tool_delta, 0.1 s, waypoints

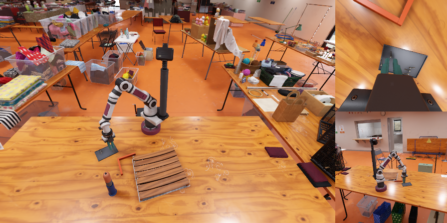R -372 943 734, 0 100 0, -70 0 -71, 11. Camera 979, 3 62 78, 100 -5 0

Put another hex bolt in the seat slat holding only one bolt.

R499499511501500501499
